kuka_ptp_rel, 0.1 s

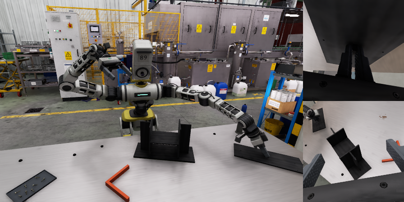R joints 133 60 -75 108 114 -74 -160, 392 -153 420, 62 57 -53, 68 -73 0, 110. L joints 94 38 -117 29 84 -54 -128, 648 569 26, 37 48 -79, -79 62 1, 7. Torso joints 231. Base. Camera 1197 -186 570, -92 21 -34, 22 97 1

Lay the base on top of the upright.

R: PTP_REL {A1 -0.68, A2 1.01, A3 -0.24, A4 1.73, A5 -0.42, A6 0.96, A7 0.32}
L: PTP_REL {A1 -0.28, A2 0.19, A3 0.94, A4 0.38, A5 -1.00, A6 -0.16, A7 0.36}
L: GRIP(0.4)
SET_torso({t1 8.4})
